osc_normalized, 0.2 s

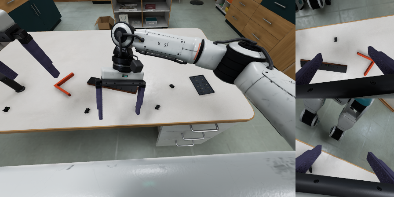R 337 90 146, -49 18 -85, -25 91 34, 128. L 431 357 270, 0 0 -100, 0 100 0, 128. Base. Camera 141 -4 529, 56 -3 -83, -5 -100 0

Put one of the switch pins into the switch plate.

[0.155, -0.102, -0.069, -0.082, -0.207, 0.169, -1.00, 0.000, 0.000, 0.000, 0.000, 0.000, 0.000, -1.00, 0.000, 0.000, 0.000]
